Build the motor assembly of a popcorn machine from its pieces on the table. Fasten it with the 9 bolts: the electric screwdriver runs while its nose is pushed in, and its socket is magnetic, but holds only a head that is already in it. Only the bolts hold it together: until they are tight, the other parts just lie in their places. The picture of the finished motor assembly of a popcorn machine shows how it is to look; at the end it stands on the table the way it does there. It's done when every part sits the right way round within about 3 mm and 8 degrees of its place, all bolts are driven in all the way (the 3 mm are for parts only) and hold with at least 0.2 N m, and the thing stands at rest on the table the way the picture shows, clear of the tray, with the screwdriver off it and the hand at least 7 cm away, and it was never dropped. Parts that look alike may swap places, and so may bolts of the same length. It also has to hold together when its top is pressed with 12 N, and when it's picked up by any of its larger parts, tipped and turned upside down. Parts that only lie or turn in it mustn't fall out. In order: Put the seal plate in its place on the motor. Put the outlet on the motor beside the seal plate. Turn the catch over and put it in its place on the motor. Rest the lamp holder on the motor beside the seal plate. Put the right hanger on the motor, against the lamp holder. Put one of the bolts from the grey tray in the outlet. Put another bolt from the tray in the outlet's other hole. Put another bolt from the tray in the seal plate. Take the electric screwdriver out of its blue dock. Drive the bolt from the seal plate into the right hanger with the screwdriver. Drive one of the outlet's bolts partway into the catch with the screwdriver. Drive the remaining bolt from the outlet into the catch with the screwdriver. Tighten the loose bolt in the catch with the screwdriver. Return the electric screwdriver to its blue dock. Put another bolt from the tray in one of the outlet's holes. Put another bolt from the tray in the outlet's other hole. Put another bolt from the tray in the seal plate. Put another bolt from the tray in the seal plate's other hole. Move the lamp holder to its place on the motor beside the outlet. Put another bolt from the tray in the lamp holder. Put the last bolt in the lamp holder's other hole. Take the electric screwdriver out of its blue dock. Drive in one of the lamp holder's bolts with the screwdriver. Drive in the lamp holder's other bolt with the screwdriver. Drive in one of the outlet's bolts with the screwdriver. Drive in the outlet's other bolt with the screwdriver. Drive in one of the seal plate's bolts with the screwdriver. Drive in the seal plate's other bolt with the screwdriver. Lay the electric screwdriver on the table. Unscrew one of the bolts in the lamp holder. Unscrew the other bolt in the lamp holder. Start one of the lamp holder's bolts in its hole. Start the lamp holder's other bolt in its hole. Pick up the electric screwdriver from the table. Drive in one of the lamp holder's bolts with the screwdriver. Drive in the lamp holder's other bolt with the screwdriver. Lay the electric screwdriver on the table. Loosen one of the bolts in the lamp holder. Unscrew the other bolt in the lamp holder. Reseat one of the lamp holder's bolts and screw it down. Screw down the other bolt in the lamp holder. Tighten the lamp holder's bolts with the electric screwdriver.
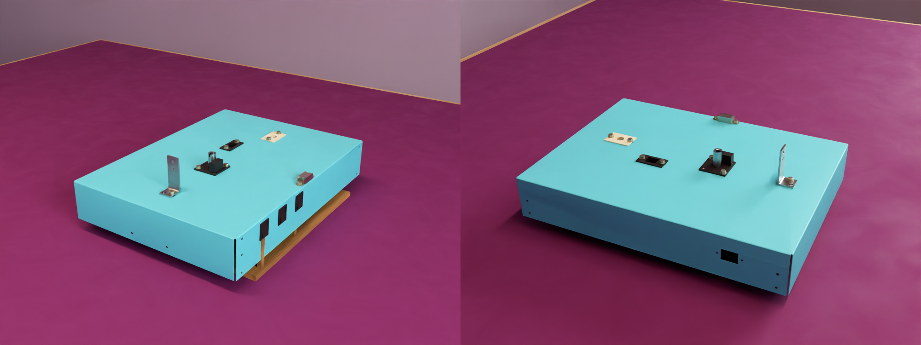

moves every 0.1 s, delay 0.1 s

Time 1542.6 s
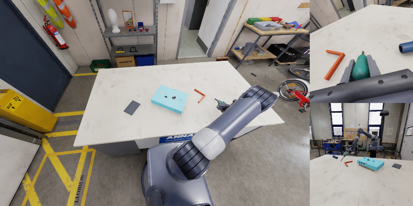C554 R643689392522546586597500475031e599586318 E494554

R500501499
R500501499
R499502499
R499498499
hold
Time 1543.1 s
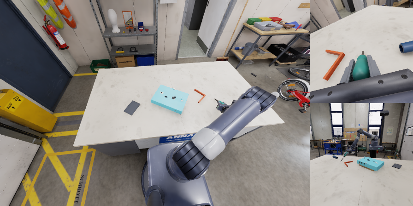C554 R643689392522545587597500476031e600588318 E494554

hold
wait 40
R499499500500500500507
hold
R499499499
R500500498
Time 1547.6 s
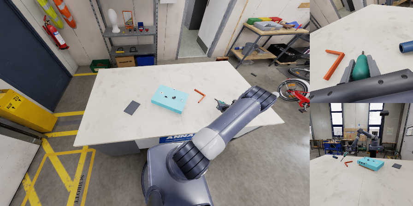C554 R643689392522546586597500475031e600587318 E494554

R500500498
R499502497
R499504496
R499505495
R498504497
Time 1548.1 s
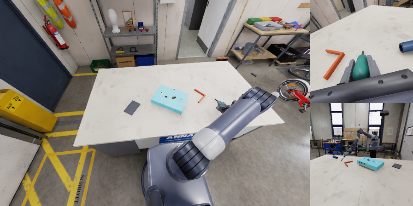C554 R643690391522545587597500476031e601588318 E494554

R498504497
R498505497
R499505497
R499504497
R499504497
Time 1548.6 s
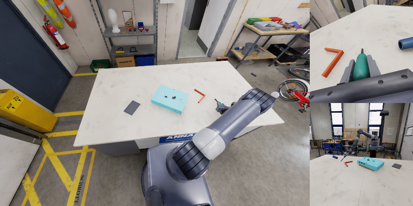C554 R643692390522544587597500475031e601590318 E494554

R499504497
R498505497
R498505498
R498505498
R498505498
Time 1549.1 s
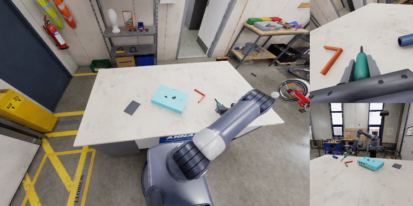C554 R642695388522545587597500475031e602592318 E494554

R498505498
R498504498
R499504497
R499505497
R498506497
